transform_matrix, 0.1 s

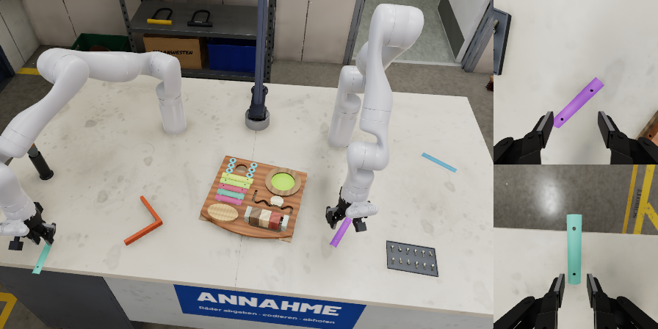R 641 -605 45, 0 0 -100, 5 -100 0, 33. L 487 319 57, 0 0 -100, 27 -96 0, 64. Camera 1191 87 1103, -65 -7 -75, -11 99 0
right matrix: 0.999 0.048 0.002 0.641 0.048 -0.999 0.000 -0.605 0.002 0.000 -1.000 0.045; gripper: 0.033
left matrix: 0.963 0.270 0.004 0.487 0.270 -0.963 -0.001 0.319 0.004 0.002 -1.000 0.057; gripper: 0.064

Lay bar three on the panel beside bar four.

right matrix: 0.999 0.049 0.000 0.680 0.049 -0.999 -0.001 -0.604 0.000 0.001 -1.000 0.043
